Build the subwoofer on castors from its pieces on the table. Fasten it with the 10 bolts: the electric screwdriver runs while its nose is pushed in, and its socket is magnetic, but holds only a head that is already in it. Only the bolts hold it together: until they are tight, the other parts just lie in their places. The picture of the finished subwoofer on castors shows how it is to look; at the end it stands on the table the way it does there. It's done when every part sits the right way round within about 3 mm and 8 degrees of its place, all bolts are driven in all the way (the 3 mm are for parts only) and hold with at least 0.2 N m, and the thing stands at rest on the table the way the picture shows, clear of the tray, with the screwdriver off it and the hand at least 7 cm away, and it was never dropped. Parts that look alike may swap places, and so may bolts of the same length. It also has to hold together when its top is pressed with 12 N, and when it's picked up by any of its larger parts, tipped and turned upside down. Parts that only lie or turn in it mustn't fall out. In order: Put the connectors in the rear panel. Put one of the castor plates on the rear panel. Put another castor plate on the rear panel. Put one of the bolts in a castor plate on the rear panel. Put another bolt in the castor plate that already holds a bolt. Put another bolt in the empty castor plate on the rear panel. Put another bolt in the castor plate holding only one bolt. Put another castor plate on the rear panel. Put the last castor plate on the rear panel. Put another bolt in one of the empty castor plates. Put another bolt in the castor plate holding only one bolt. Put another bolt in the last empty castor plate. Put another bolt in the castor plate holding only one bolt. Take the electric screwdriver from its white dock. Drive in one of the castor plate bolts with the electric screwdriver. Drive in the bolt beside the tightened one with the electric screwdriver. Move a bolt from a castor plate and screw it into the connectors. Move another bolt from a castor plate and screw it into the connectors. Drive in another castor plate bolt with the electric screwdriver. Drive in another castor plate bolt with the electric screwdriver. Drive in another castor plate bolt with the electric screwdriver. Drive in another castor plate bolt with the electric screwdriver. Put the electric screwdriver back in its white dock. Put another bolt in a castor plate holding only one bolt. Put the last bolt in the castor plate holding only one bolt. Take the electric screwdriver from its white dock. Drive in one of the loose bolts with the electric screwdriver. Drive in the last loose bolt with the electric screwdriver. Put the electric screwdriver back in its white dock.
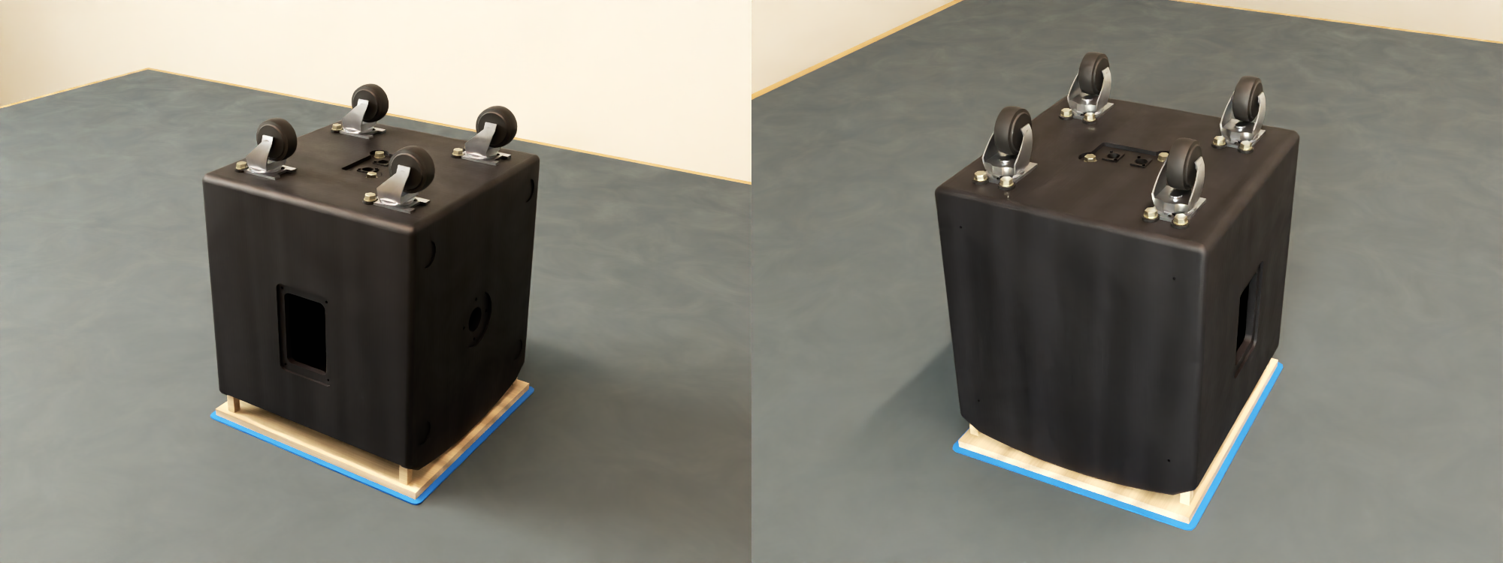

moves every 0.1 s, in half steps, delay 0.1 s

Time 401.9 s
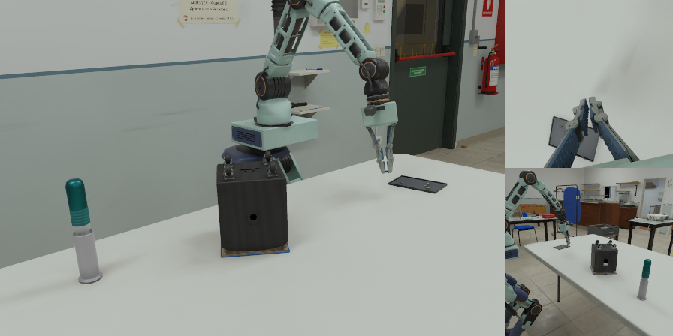C517 R592589549517596478406523526005e541461616

R426468466487492475500
R426472468483494477500
R426472468477496479500
R428472466473500483500
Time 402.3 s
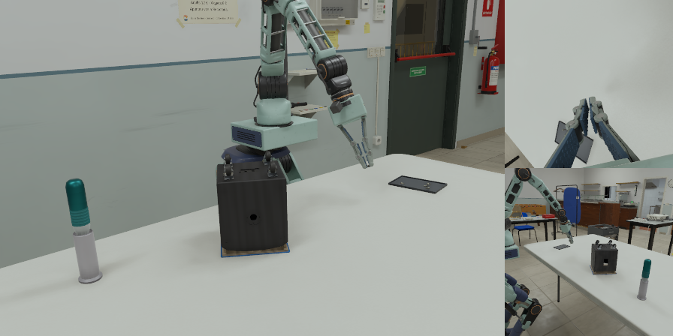C517 R576582541535588467411542517005e519458619

R428472468471504489500
R428474470470506494500
R432474469468510498500
R436474467468512504500
